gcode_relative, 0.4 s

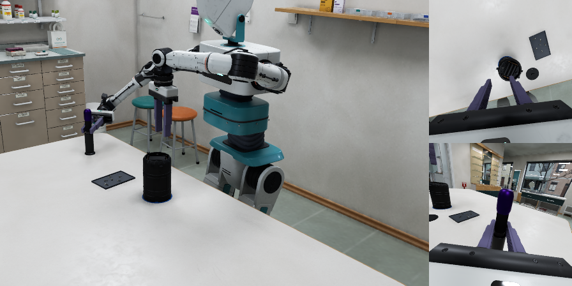R 508 -479 118, 69 70 -17, 71 -70 0, 29. L 439 100 279, 1 0 -100, 0 -100 0, 52. Base. Camera 1179 1447 805, -55 -76 -35, -82 57 4

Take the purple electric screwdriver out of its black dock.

T1 G91 G1 X-0.7 Y0.0 Z19.8 A0.0 B0.0 C0.0 S0.0
